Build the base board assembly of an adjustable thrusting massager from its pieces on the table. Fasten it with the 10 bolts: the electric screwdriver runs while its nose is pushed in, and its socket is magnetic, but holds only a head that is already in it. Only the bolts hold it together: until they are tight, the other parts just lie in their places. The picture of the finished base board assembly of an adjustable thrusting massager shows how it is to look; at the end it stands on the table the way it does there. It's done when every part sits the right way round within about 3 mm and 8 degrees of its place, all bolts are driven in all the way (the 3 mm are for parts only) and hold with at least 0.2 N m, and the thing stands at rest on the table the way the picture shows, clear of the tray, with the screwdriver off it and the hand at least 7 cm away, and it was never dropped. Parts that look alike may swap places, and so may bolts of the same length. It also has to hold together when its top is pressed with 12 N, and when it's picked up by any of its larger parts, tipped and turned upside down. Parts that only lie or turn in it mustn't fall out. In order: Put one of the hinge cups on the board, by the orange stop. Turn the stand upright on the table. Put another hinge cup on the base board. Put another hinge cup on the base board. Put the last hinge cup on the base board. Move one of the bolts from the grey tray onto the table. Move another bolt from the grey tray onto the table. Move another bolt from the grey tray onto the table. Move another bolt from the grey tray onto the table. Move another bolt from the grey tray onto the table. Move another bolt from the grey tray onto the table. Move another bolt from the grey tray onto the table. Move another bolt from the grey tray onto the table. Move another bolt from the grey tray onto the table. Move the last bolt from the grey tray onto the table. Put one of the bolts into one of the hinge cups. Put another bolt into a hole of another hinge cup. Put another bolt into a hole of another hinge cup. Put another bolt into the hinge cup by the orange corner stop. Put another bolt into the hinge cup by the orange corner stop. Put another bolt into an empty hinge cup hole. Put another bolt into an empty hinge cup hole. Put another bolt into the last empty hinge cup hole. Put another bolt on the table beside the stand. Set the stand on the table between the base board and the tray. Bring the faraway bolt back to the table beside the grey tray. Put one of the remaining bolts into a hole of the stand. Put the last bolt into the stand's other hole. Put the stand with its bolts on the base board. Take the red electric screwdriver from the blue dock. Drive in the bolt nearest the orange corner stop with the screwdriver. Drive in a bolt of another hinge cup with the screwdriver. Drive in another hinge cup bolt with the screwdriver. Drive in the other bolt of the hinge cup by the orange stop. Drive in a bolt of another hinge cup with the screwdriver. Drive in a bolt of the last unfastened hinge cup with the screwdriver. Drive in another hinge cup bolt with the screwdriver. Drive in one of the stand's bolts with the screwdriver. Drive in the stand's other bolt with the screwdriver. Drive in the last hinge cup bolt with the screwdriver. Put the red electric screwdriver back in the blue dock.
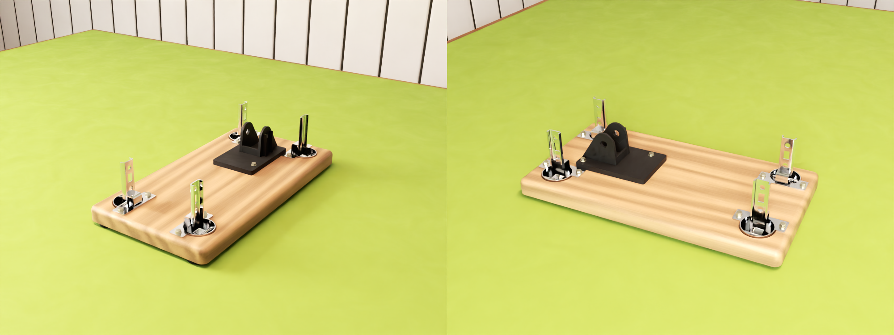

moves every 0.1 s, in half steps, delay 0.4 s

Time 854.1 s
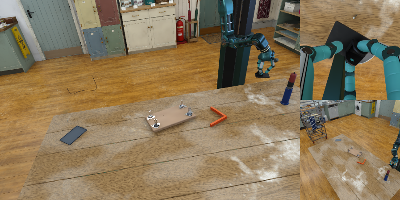C534 R688680579501600500404500529030t500477652i521512653m479512653e643640642

R498500499 B509500491
R498500499500502500500 B510500490
R496500499 B510500489
R496500499m529484483 B511500487
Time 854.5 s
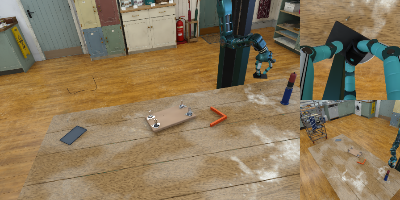C534 R683680577500600500405500531030t500477652i520512653m479512653e640640641

R498500499 B512500487
R498500499 B512500486
Ri472484482m529483482 B513500485
R498498499500502500500 B514500484
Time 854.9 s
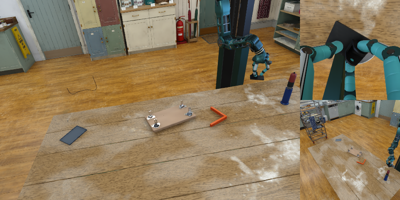C534 R675680573500600500406500535030t500477652i520512653m479512653e636640639

Ri471483482 B514500484
R498500501 B514500484
R498500501 B515500483
B516500482
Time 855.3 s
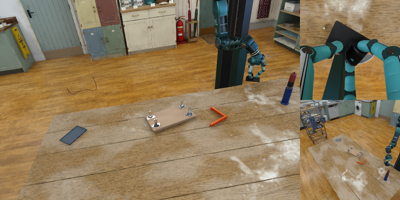C534 R666680569500600500408500539030t500477652i521512653m480512653e630640636

R498500499 B516500482
B517500482
R498500501 B517500481
R498500501500502500500 B517500481
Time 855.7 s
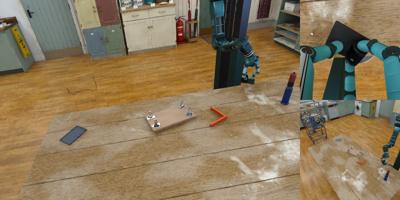C534 R655680565500600500411500545030t500477652i520512653m479512653e623641634

B517500481
B517500480
R498498501i471483481m530483481 B517500480
B517500480
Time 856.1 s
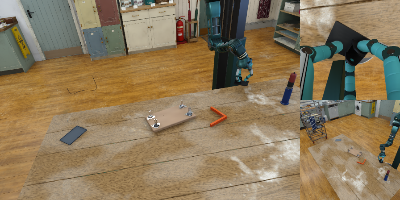C534 R643680560500600500413500550030t500477652i520512653m479512653e615641631

R500500500 B517500481
B517500481
B517500481
B517499481
